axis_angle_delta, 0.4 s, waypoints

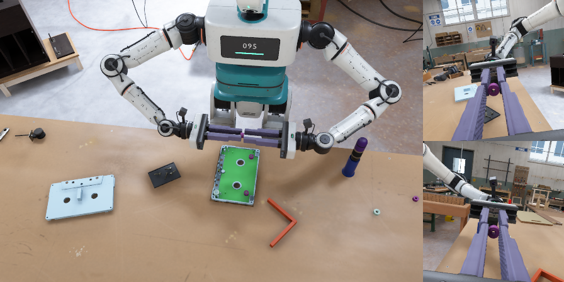R 385 -11 223, 0 100 0, 100 0 0, 18. L 386 21 223, 0 -100 0, -100 0 -1, 25. Base. Camera 1151 72 1210, -59 -14 -80, -16 99 -5

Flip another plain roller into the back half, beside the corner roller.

right position: 0.0 0.0 -0.1; gripper: 0.0
left position: -0.1 -0.6 -0.2
base: 0.0 0.0 0.0
